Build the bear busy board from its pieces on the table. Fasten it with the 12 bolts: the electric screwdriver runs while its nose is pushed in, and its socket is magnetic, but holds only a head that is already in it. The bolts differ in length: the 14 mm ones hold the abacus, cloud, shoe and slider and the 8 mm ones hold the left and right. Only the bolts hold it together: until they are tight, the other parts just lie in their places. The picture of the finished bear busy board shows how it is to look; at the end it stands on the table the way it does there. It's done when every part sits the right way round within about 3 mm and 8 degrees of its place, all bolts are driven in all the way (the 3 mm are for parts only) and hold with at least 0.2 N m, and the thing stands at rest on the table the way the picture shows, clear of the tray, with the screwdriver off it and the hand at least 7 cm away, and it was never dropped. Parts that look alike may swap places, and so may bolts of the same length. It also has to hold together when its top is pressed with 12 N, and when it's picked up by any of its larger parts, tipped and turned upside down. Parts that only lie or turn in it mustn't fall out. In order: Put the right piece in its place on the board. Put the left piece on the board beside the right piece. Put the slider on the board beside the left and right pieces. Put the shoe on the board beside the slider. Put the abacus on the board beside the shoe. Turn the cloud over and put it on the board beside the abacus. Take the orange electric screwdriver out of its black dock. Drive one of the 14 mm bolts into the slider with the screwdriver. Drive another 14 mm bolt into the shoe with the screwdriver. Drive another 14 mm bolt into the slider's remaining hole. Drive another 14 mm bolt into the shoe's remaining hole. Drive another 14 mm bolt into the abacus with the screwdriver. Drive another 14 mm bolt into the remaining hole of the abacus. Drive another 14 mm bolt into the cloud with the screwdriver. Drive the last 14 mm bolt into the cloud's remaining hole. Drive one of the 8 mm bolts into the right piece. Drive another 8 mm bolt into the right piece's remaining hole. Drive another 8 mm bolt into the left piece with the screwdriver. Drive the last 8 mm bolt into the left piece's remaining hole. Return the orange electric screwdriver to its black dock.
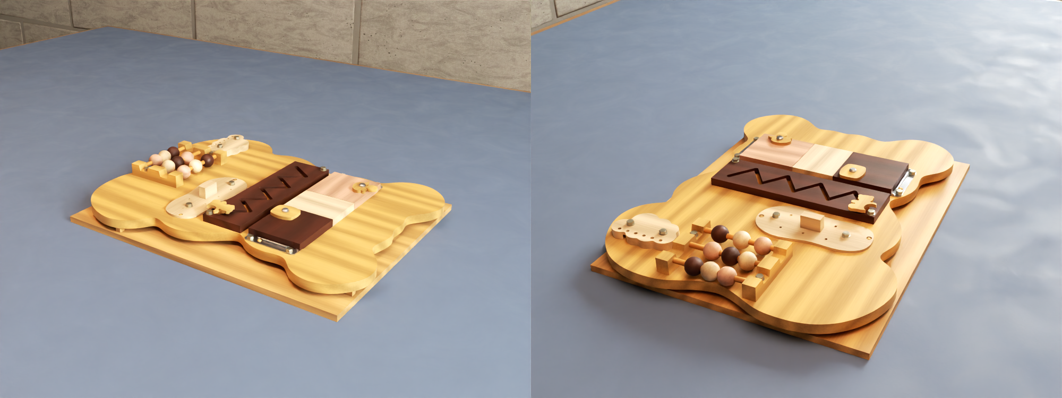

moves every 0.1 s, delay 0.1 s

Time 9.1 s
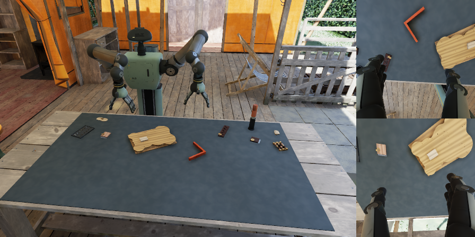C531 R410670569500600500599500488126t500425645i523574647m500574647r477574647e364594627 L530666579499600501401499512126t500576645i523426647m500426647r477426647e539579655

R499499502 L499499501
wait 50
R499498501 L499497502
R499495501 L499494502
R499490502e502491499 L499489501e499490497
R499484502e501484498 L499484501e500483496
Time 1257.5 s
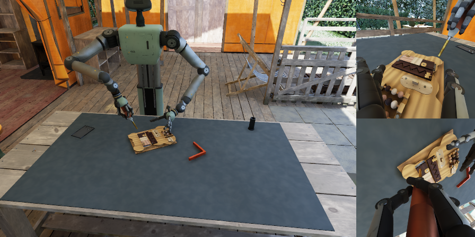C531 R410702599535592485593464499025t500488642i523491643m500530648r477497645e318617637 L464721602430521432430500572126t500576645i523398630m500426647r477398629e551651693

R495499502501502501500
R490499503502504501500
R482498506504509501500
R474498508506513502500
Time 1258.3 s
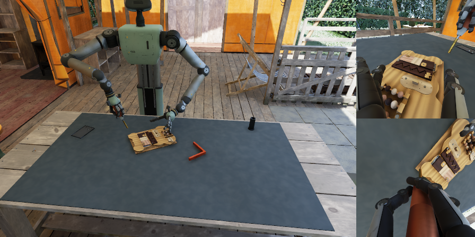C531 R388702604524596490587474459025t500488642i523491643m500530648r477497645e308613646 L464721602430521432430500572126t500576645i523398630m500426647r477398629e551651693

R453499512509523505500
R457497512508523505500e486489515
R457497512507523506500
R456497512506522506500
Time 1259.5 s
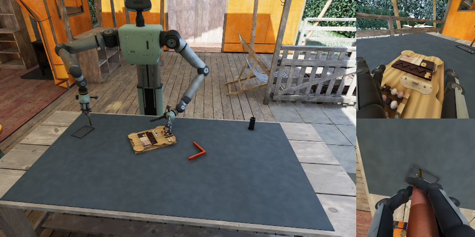C531 R328703620494600505506506400025t500488642i523491643m500530648r477497645e292602668 L463721602430521432430500572126t500576645i523398630m500426647r477398629e551651692

R484507504501508504500
R491508504501505502500i500499499
R496506502500503501500
R499503501499501501500
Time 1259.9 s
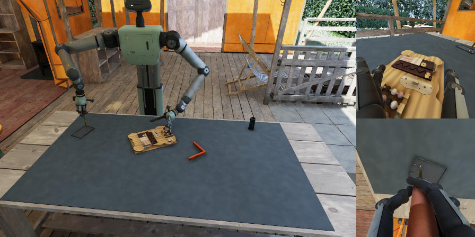C531 R323707621491599507496507400025t500488642i523491643m500530648r477497645e292603669 L463721602430521432430500572126t500576645i523398630m500426647r477398629e552652693

hold
R501499501
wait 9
Ri500501500
hold
hold
hold
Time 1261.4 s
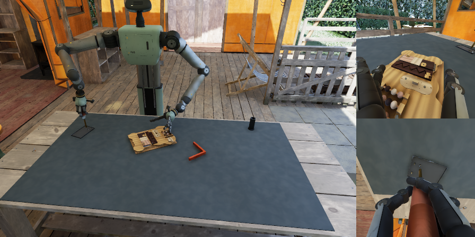C531 R323707621490599507497506400025t500488642i523491643m500530648r477497645e292603669 L463721602430521432430500572126t500576645i523398630m500426647r477398629e552652693

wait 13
Ri500501501
hold
hold
hold
R502501500
R504504500
R507507500
R507508500
R505507500
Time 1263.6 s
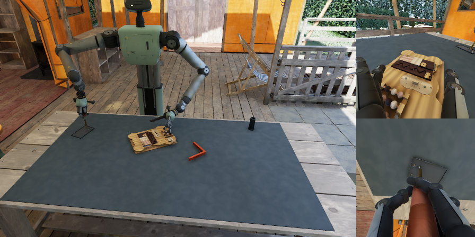C531 R325710621490599507497506400025t500488642i523491643m500530648r477497645e293605667 L463721602430521432430500572126t500576645i523398630m500426647r477398629e552652693

R503505500
R501502501
R500500501i500499500
hold
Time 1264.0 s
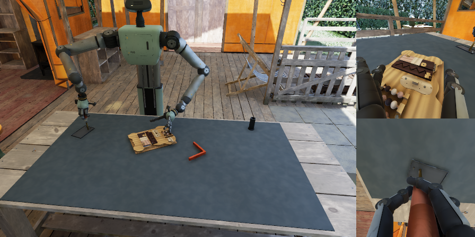C531 R326713621490599507497506400025t500488642i523491643m500530648r477497645e293606666 L463721602430521432430500572126t500576645i523398630m500426647r477398629e552652693

hold
hold
hold
hold
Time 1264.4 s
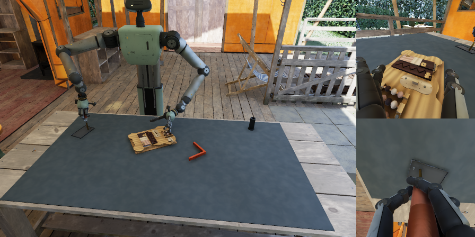C531 R326713621490599507497506400025t500488642i523491643m500530648r477497645e293606666 L464721602430521432430500572126t500576645i523398630m500426647r477398629e552652693

hold
R500500501500498500500
R500500500500493500500
R499499498500487500500
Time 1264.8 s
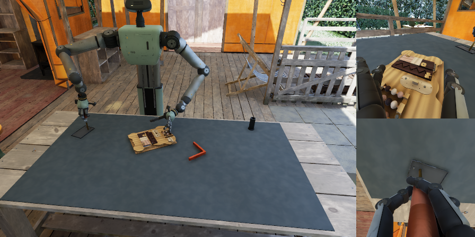C531 R326713621490599506499506400025t500488642i523491643m500530648r477497645e293606666 L464721602430521432430500572126t500576645i523398630m500426647r477398629e552652693

R497499494500479500500
R496500491499471500500
R495500490499467500500
R494500490500465500500
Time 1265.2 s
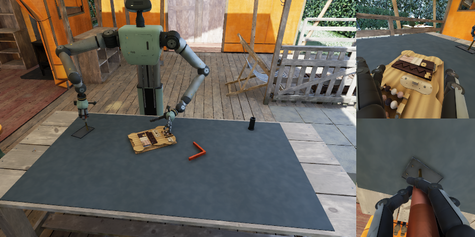C531 R324713617489599502534506406025t500488642i523491643m500530648r477497645e293605666 L463721602430521432430500572126t500576645i523398630m500426647r477398629e552652692

R494500488500464500500e500496498
R494500487499463501500
R495500486499463500500
R496500486500463500500
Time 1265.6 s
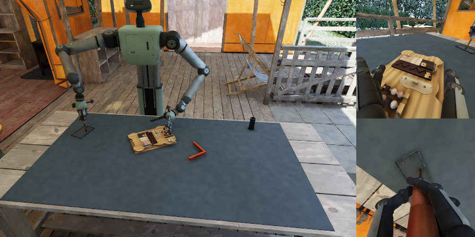C531 R321713611489599496579506438025t500488642i523491643m500530648r477497645e293604667 L464721602430521432430500572126t500576645i523398630m500426647r477398629e552652693

R496500485499463500500
R497500485499464500500e501496497
R498500487500464500500
R499499486499463500500
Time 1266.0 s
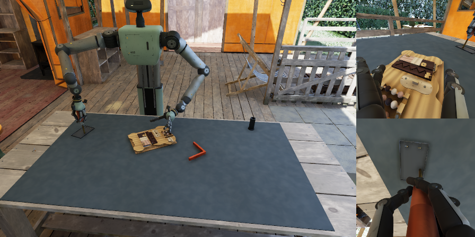C531 R320713605493599491599506489025t500488642i523491643m500530648r477497645e293602666 L464721602430521432430500572126t500576645i523398630m500426647r477398629e552652693

R499500486499463500500
R499500487499464501500
R499500487499464501500
R499500487500465500500i500499499e504497489
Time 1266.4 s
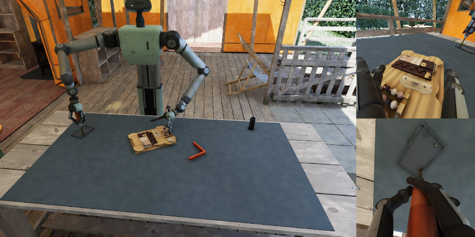C531 R320713598499599488590506544025t500488642i523491643m500530648r477497645e294602664 L463721602430521432430500572126t500576645i523398630m500426647r477398629e552652693

R500500487500470500500
R501499487499478500500
R502499489499489500500
R504499491499499500500
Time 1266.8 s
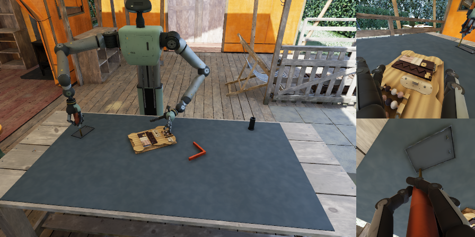C531 R319713593504599489566506575025t500488642i523490642m500530648r477497645e296601659 L463721602430521432430500572126t500576645i523398630m500426647r477398629e552652693

R505499495499504500500i500501500
R507499498499506499500
R506498500499506499500i500501501
R505498500499504499500
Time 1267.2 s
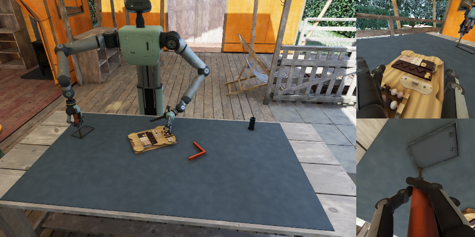C531 R320713591502599490569506572025t500488642i523490642m500530648r477498645e297602657 L463721602430521432430500572126t500576645i523398630m500426647r477398629e552652693

hold
hold
Rr500496498
R503499501499501498500
hold
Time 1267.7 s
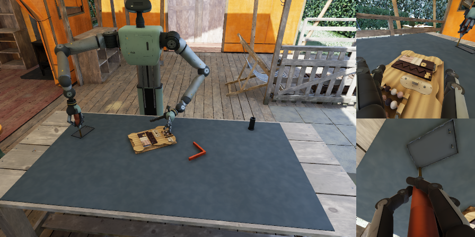C531 R321713591502599489571506570025t500488642i523490642m500530648r477498645e297602657 L463721602430521432430500572126t500576645i523398630m500426647r477398629e552652693

hold
hold
hold
hold
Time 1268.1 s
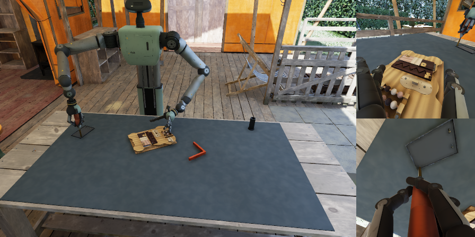C531 R321713591502599489571506570025t500488642i523490642m500530648r477498645e296602658 L463721602430521432430500572126t500576645i523398630m500426647r477398629e552652693

R503498500499498499500
R503498500499495499500
R503498500499491498500
R502497499499487498500t500521489
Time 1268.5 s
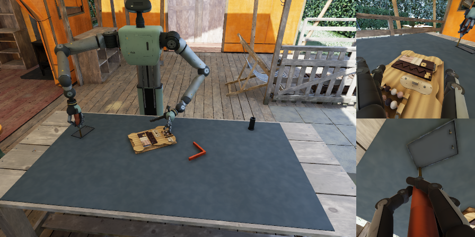C531 R321713591502599489567507574025t500488642i523490642m500530648r477498645e296602658 L463721602430521432430500572126t500576645i523398630m500426647r477398629e552652693

R502495499499487498500
R503493500500490498500
R502491501500494499500
R502490500500497500500
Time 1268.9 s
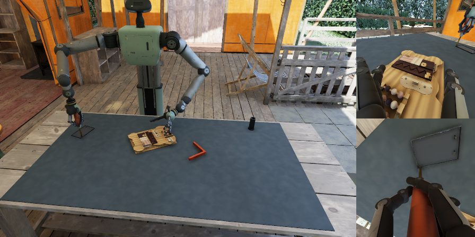C531 R322711590506599490553506585025t500488642i523491643m500530648r477498645e296600658 L463721602430521432430500572126t500576645i523398630m500426647r477398629e552652693

R502491500500498500500
R502493500
hold
R501497501
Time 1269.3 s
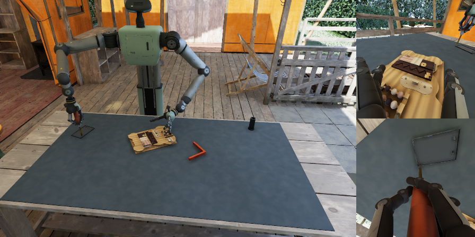C531 R323708590506599490551506586025t500488642i523491643m500530648r477498645e296600658 L463721602430521432430500572126t500576645i523398630m500426647r477398629e552652693

hold
hold
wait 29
R500498502499503500500
R501497504499509499500
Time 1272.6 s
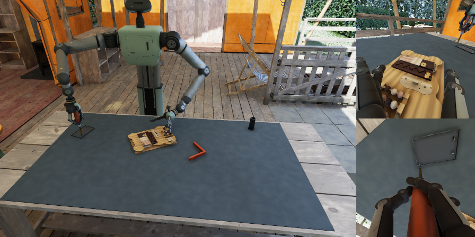C531 R322708590506599489553506585025t500488642i523491643m500530648r477498645e296600658 L463721602430521432430500572126t500576645i523398630m500426647r477398629e552652693

R501496507498517497500e495498510
R501495510496527496500
R501494513495535494500
R501493516494539492500
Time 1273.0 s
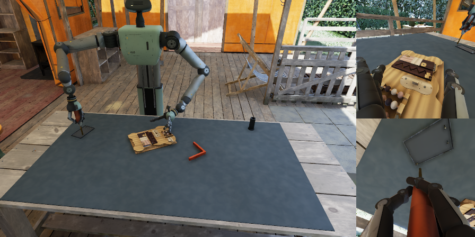C531 R323707593506598482581506558025t500488642i523491643m500530648r477498645e292600667 L463721602430521432430500572126t500576645i523398630m500426647r477398629e552652693

R501493516494542491500
R502494517494544489500
R503496518493546487500r500497499
R503498518493545485500
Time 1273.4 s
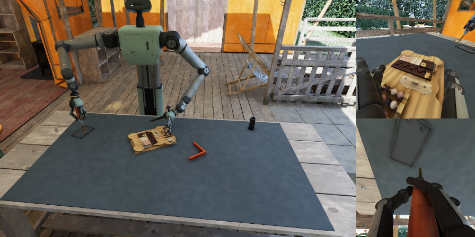C531 R323705600505595468600493495025t500488642i523491643m500530648r477497645e288600681 L463721602430521432430500572126t500576645i523398630m500426647r477398629e552652693

R502500518493544483500
R502500517493542483500r500497498
R501501517493540482500
R501502516493538481500
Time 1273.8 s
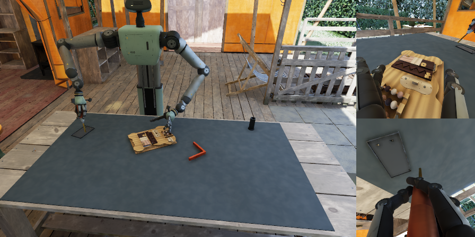C531 R324706607503589455572466439025t500488642i523491643m500530648r477497645e286599693 L463721602430521432430500572126t500576645i523398630m500426647r477398629e552652693

R501504517492538479500
R501506517492540477500r500498499
R501507519492540475500
R501507519491539473500
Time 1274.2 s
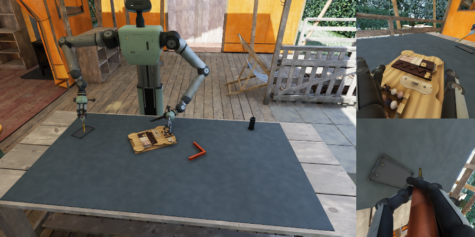C531 R324709614502582443510443418025t500488642i523491643m500530648r477497644e286597700 L463721602430521432430500572126t500576645i523398630m500426647r477398629e552652692

R500509518491538472500
R501510517491535472500
R502511516491533472500
R502512516491532471500e502515489
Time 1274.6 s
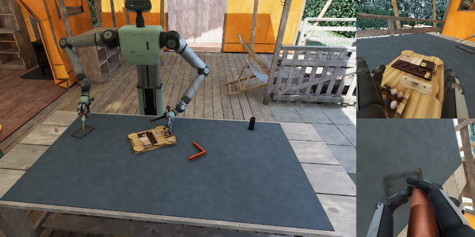C531 R324714621501573432443444439025t500488642i523491643m500530648r477497644e286601700 L463721602430521432430500572126t500576645i523398630m500426647r477398629e552652692

R502512516491530471500
R502513515491530469500
R502516515492527471500
R502514511493521477500
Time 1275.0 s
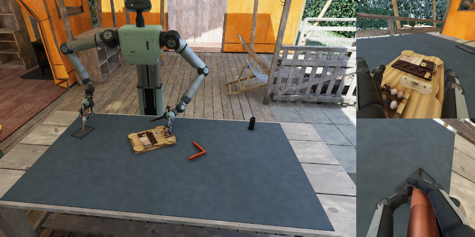C531 R325720627500564423405475480024t500488642i523491643m500530648r477497644e288610695 L463721602430521432430500572126t500576645i523398630m500426647r477398629e551652692

R502512508496514485500
R501508504498507493500
R501504501499502498500
hold
